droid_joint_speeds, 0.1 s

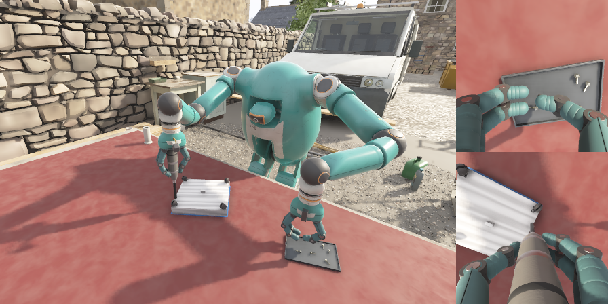R joints 82 15 -17 61 33 -116 60, 606 -85 907, 2 -1 -100, 89 -45 3, 25, tips 0 -21 145, 12 21 146, -12 20 147. L joints 56 64 -41 89 -108 88 131, 504 356 787, -1 0 -100, -17 99 0, 8, tips 0 13 129, 12 -12 131, -12 -12 131. Torso joints 446. Base. Camera 1048 486 1312, -72 -55 -43, -61 79 2

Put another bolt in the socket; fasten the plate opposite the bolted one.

[0.03, 0.06, -0.07, -0.01, 0.14, 0.00, 0.06, 0.92, 0.000, 0.000, 0.000, 0.000, 0.000, 0.000, 0.000, 0.000, 0.000, -0.01, 0.00, 0.00, 0.01, 0.00, 0.00, 0.00, 0.94, 0.000, 0.000, 0.000, 0.000, 0.000, 0.000, 0.000, 0.000, 0.000, 0.001, 0.000, 0.000, 0.00]
